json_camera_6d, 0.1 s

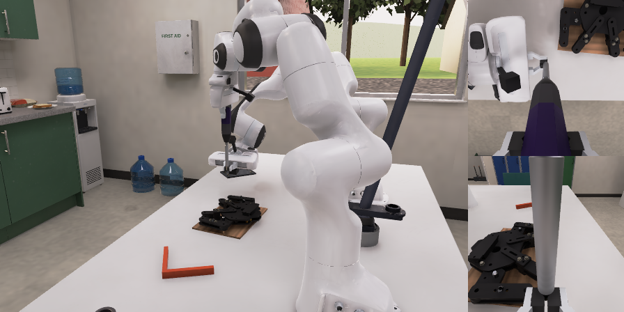R -24 46 1422, -33 41 -85, -94 -8 33, 2. L -30 -156 1356, 0 96 28, -34 26 -90, 34. Camera 545, -1 -96 -26
{"right": {"position": [-0.024, 0.046, 1.422], "rotation": [-0.064, -0.906, -0.418, -0.941, -0.084, 0.327], "gripper": 0.002}, "left": {"position": [-0.030, -0.156, 1.356], "rotation": [0.941, 0.099, -0.324, -0.339, 0.260, -0.904], "gripper": 0.034}}

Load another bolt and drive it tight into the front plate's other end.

{"right": {"position": [-0.024, 0.045, 1.421], "rotation": [-0.063, -0.907, -0.416, -0.941, -0.085, 0.326], "gripper": 0.017}, "left": {"position": [-0.030, -0.159, 1.354], "rotation": [0.941, 0.098, -0.324, -0.338, 0.256, -0.906], "gripper": 0.024}}
